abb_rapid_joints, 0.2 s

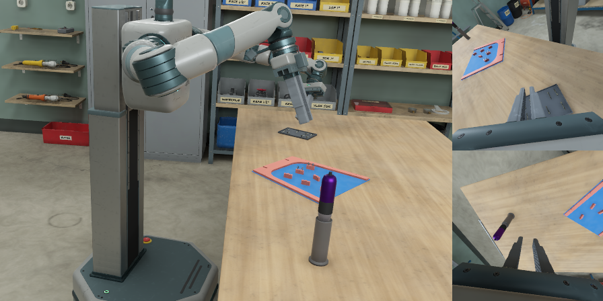R joints 100 67 -77 118 -100 99 -122, 585 -418 312, 40 -14 -90, 19 98 -6, 27. L joints 65 70 -73 77 -53 91 58, 524 452 90, -19 -67 -72, -83 50 -24, 12. Torso joints 637. Base. Camera 641 -1650 632, -19 93 -33, 97 22 6
T_ROB_R: MoveAbsJ [100.3,66.7,-76.6,117.6,-99.5,99.0,-121.9], vmax, fine, tool0;
T_ROB_R: g_MoveTo 27.3;
T_ROB_L: MoveAbsJ [65.3,70.0,-72.8,77.4,-53.4,90.8,57.5], vmax, fine, tool0;
T_ROB_L: g_MoveTo 11.9;
Set_torso [636.6];
Set_base [0.0,0.0,0.0];

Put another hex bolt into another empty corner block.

T_ROB_L: MoveAbsJ [64.8,71.0,-74.4,70.1,-51.8,93.0,68.1], vmax, fine, tool0;
Set_base [0.0,-0.2,0.0];
